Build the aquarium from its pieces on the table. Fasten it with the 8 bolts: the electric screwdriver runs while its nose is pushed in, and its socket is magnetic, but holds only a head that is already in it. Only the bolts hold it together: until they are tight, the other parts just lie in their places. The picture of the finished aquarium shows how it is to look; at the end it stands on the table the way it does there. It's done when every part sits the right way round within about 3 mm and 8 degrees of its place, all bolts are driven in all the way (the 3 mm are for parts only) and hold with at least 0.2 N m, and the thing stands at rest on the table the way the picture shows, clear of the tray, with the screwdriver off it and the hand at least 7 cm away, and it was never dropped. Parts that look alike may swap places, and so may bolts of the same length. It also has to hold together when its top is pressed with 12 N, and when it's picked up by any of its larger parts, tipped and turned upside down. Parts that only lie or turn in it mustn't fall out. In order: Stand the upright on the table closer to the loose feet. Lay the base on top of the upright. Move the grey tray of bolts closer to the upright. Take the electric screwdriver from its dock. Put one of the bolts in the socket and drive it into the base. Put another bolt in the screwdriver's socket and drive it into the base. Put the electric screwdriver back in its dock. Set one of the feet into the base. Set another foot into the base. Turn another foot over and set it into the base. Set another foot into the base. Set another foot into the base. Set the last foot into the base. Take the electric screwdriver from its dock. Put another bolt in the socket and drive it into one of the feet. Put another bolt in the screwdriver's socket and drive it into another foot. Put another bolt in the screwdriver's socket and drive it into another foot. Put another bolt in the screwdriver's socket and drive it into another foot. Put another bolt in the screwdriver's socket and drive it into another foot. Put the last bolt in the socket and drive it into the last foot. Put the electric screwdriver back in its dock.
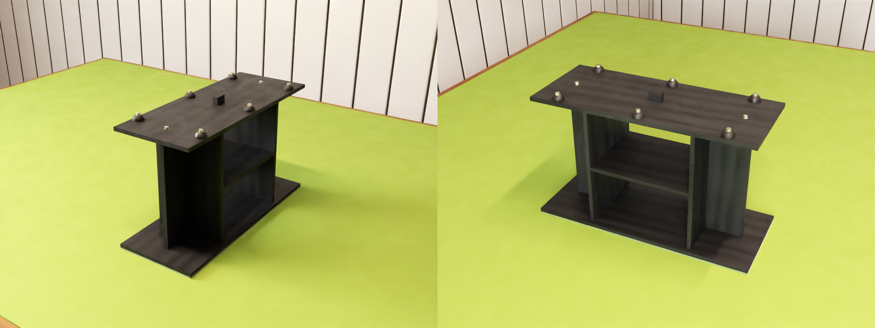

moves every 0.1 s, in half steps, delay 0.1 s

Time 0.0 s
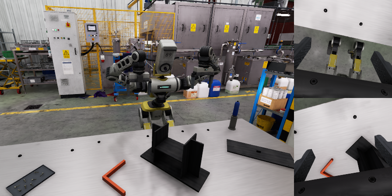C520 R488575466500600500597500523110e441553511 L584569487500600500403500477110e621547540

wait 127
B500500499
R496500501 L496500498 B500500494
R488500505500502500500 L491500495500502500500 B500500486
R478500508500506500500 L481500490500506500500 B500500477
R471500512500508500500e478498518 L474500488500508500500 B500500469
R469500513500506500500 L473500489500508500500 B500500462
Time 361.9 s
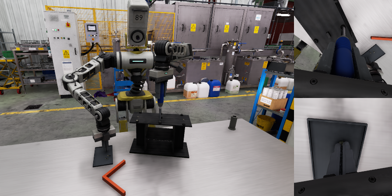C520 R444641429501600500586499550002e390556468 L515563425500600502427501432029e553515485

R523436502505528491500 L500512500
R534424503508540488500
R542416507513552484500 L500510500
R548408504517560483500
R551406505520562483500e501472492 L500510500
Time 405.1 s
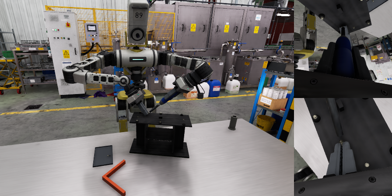C520 R499596447556580480468500405002e397545463 L524570438432569525439467428029e577536494

L498502501
L497500500
L496502501
L496504501
L496506501
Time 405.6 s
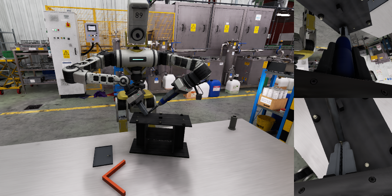C520 R499596447556580481468500405002e397545463 L522571438432569525439467428029e577536495

L491506502
L490510503
L490510503
L491510502
hold
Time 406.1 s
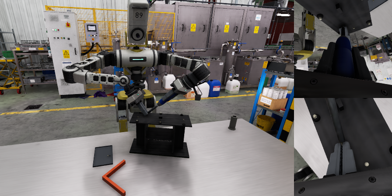C520 R499596447556581481467500405002e397545463 L522572439432569525440466428029e577537495

hold
R502504499
L497502500
hold
L499500498
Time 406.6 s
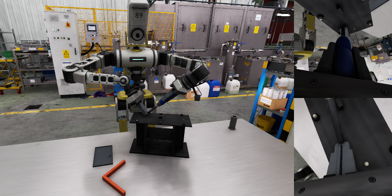C520 R499596447556581481467500405001e397545463 L522572439432569525439467428029e577537495

hold
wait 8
R502502499
R502500499500500500514
R502500499500500500513
hold
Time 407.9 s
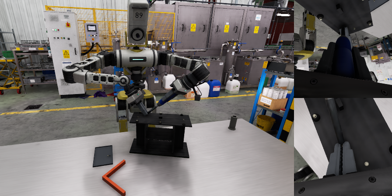C520 R499596447556581481467500405014e397545463 L521572439432569525439467428029e577537494

hold
hold
L507492499
L513486497
L515482496
L513484494
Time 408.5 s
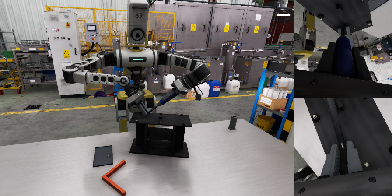C520 R499596447556581481468500405014e397545463 L523570438432569525439467428029e577536495

L509488495
hold
hold
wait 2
L501500502
hold
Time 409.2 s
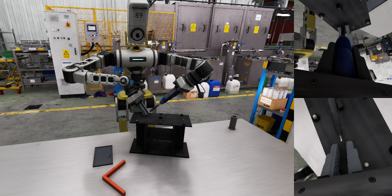C520 R499596447556581481467500405014e397545463 L525569437432569525439467428029e577535494

hold
hold
hold
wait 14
R500496500 L502496499
R497490500 L506490498
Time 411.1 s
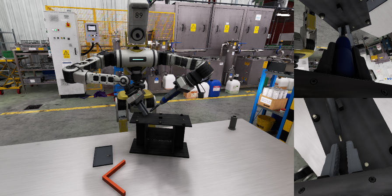C520 R499596447556581481467500405014e397545463 L525569438432569525439467428029e577535494

R490482501501502502500 L515480493496500493500
R483476501504504502500 L521470488493500482500
R472470497507508502500 L529460479490500472500
R455468490511512504500 L538454471488500461500
R442472483516520507500 L545460463483500449500
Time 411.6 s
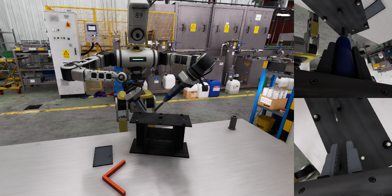C520 R494590446553582481463503407014e392540464 L531561434445581520434473430029e574525492

R431478479520526512500 L549470456480500441500e464434488
R428496476524532514500 L549482456480500444500
R430518475526536515500 L543492461482500453500
R435544478524538516500 L533506470486500465500
R443560482521538516500 L522510479491500476500
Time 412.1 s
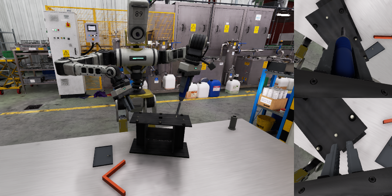C520 R475589440539591486437515424014e385536468 L543556423490599504426496432029e566514489

R450578484520540517500 L512508490497500487500
R456588487520540517500 L505502496
R457592489518540519500 L502500499499500498500
R459590488515542518500
R460590489513540518500
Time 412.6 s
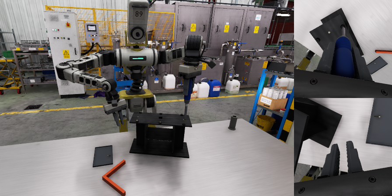C520 R462612436519598493411514457014e388544468 L545558421499600502426500432029e565514489

R460588489511538519500
R464576491508534516500
R472560492506528513500
R479544494503520510500e516514492
R486530496502514509500 Le496498501
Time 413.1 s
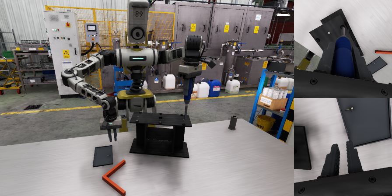C520 R453633434502600499401502488014e393551467 L546558421499600501426500432029e564514489

R493514498501508504500
hold
R500500500
hold
hold
hold
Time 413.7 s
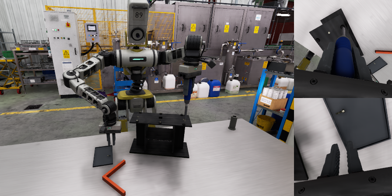C520 R451636433500600500400500493014e394552466 L546558421499600502426500432029e564513489

hold
hold
hold
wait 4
L498500501
L497502503
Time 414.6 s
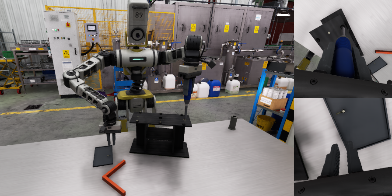C520 R451636433500600500400500493014e394552466 L545558421499600502426500432029e564513489

L498506504
L497508505
L497508505
L497508503
L500506500
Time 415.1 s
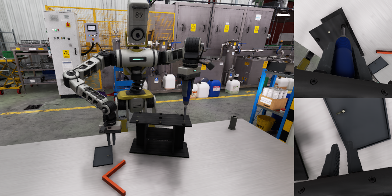C520 R451636433500600500400500493014e394552466 L545560422499600502426500432029e566515489

L500502500
L500500500
hold
L500502500
L500504500
L500504500
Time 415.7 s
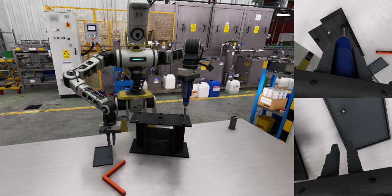C520 R451636433500600500400500493014e394552466 L545561422499600502426500432029e566515489

hold
hold
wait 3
L498502501
L497504500
hold
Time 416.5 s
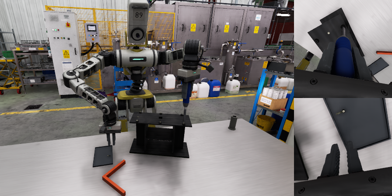C520 R451636433500600500400500493014e394552466 L545562422499600501426500432029e566516489

L500502500
L500504500
L500504500
hold
hold
hold
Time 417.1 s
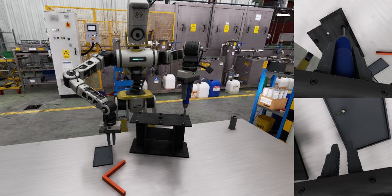C520 R451636433500600500400500493014e394552466 L544563422499600501426500432029e566516489

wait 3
L503502500
L506502501
hold
hold
L498500501
hold
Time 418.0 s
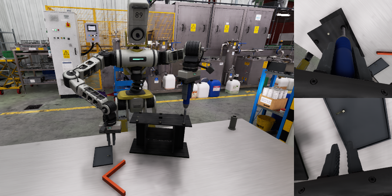C520 R451636433500600500400500493014e394552466 L545563422499600501426500432029e567516489

hold
hold
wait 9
R500496500500504500500 L500502500
R503488500502512499493
R504478502505524496500 L500506500
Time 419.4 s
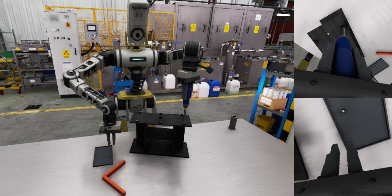C520 R451635433500600500400500496013e394552466 L545563422499600501426500432029e567516489

R507466502507536496500 L500510500
R510454502510550497500 L500510500
R510444502515562496500 L502510499
R510438502519568497500 L502510499
R511434504520572499500 L500510500
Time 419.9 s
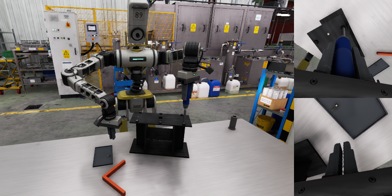C520 R453623434506599509408502540004e392548466 L545564422499600501426500432029e567517489

R512432505520574502500e496474495
R511432504522574505500
R511432501524572506500
R513432503524572506500 L502510499
R514434504525572508500
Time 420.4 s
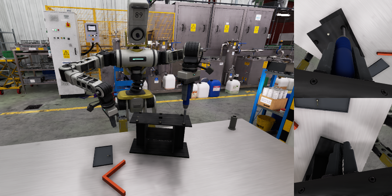C520 R457604435513597522456486589004e391542465 L545564422499600501426500432029e567517489

R515436503527572511500e508474491 L500510500
R524444504529570513500
R532454504530568514500
R544466505531568516500
R555480506531568518500
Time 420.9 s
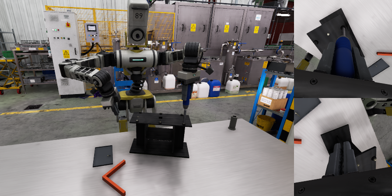C520 R463588436522591535523461589004e396537462 L545564422499600501426500432029e567517489

R562490506534566522500 L499510498
R568494506535566523500e553496482
R570498506535564523500 L500510500
R572498505535564526500
R572500505536562527500
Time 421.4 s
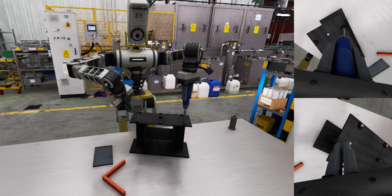C520 R481586438529583547576450541004e411538457 L545564422499600501426500432029e567517489

R572500505537560529500 L500510500
R569502505538560530500
R566506505538558530500e561504498
R559514505538554530500
R554520505536548530500 L502510499
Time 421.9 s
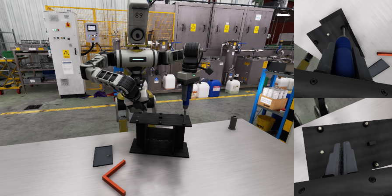C520 R500586440536573557593473476004e429539456 L545565422499600501426500432029e567517489

R544524503529538525500
R533526502523528518500 L500510500
R518526500515518511500 L500510500
R507524499508510506500
R503520500503504503500
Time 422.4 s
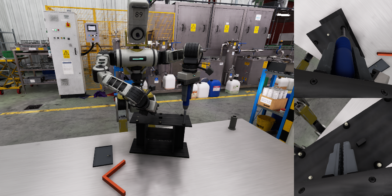C520 R509593441540567563585499447004e439544458 L545565422499600501426500432029e567517489

R502516499
R502512499 L500510500
R502508499
R502504499
L502510499
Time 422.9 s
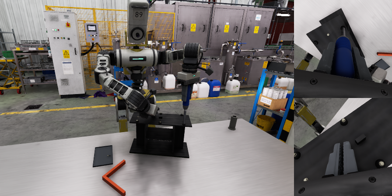C520 R510596441540567563584500446004e440545459 L545565422499600501426500432029e567517489

hold
hold
hold
hold
hold
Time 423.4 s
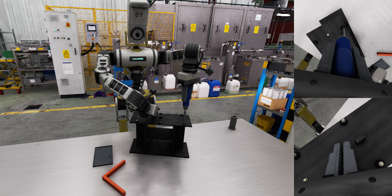C520 R510596441540567563584500446004e440546459 L545565422499600501426500432029e567517489

hold
hold
hold
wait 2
L500506500
L500500500
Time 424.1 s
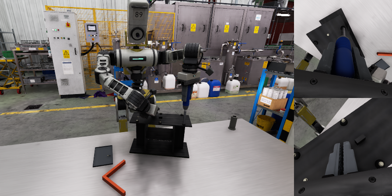C520 R510596441540567563584500446004e440546459 L545565422499600501426500432029e567517489

L502498499
L502500499
hold
L500502500
hold
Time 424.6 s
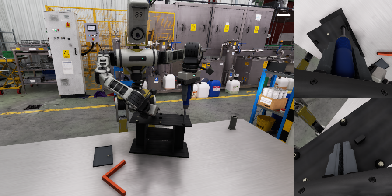C520 R510596441540567563584500446004e440546459 L545565422499600501426500432029e567517489

L500500500
L500494500
L500482500
L500466500
L500456500
L500460500
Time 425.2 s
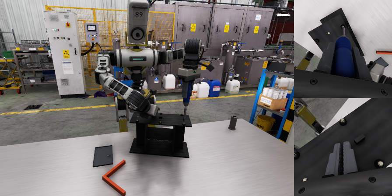C520 R510596441540567563584500446004e440545459 L545559422499600501426500432029e566514489

L500464500
L500474500
L500484500
hold
hold
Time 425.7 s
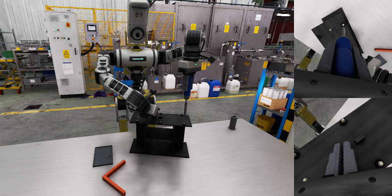C520 R510596441540567563584500446004e440545459 L545553422499600501426500432029e564512489

hold
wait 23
R498498501
R497492500
R495480494497496497500
R487474487492492494500
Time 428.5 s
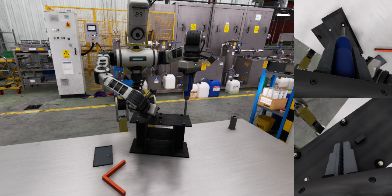C520 R509594440540567563585499447004e440545458 L545553422499600502426500432029e564512489

R474470475483484486500
R462470464475476479510
R451474450468466474500
R440478441462458470500
R434490440455452467500e472478495
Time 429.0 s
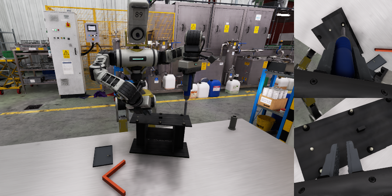C520 R498586429539574555592470476014e434539457 L545553422499600502426500432029e564512489

R431502443452448467500
R433518454453446469500
R436536467454444473500
R441556482453442474500
R442570493454442476500e423522507
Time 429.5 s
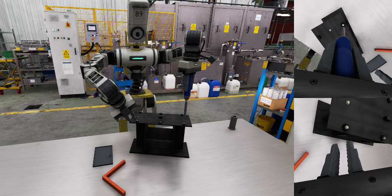C520 R480594418537584539575448541014e420540457 L545553422499600502426500432029e564511489

R443580503454440479500 Le493498501
R444582505455438480500
R445582506455438483500
R445584506454438486500
R446580504457440489500
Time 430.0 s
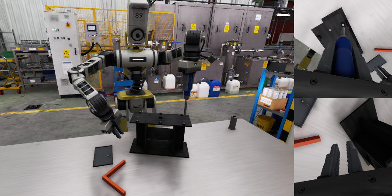C520 R464617419535591521526469591014e402548462 L545553422499600501426500432029e564511489

R449576504460442492500
R457566505465450495500
R467554504472458497500
R476538502480470498500
R484524503489482499500
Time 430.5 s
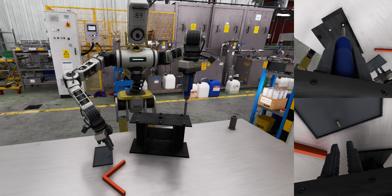C520 R453633420533594509482497598014e394555467 L545553422499600502426500432029e564511489

R493510501494492499500
hold
R500500500
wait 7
R500506500
R500512500500500500495
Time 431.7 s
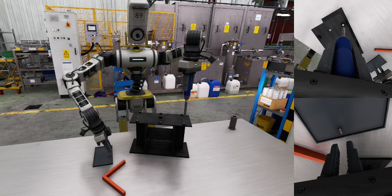C520 R452635420533594507479500598014e393556468 L545553422499600502426500432029e564511489

R500518500
R500522500
R500524500e509506498
R500522500
R500516500
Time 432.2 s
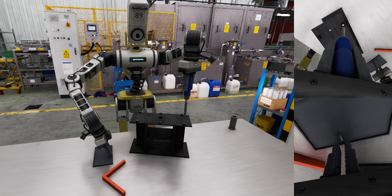C520 R452641420533594507479500598009e395558468 L545553422499600502426500432029e564511489

R501512502
R500510500
hold
R498502501
R498500501499500498503
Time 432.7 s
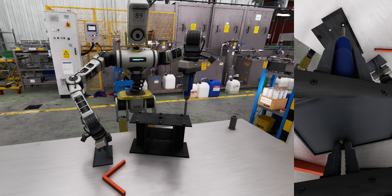C520 R453643420533594508479500598009e396559468 L545553422499600502426500432029e564511489

R500500500499500498503
R500500500500500500495
R500500500
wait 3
R499500498
hold
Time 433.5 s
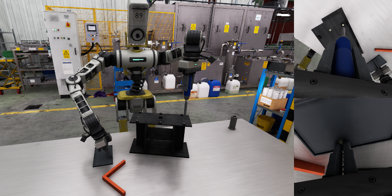C520 R452643420533594507479500598004e396559468 L545553422499600502426500432029e564511489

R497500500500500503500
R494500499498500507500
R494500499496500514500
R494502499495500519500
R497504500496500527500
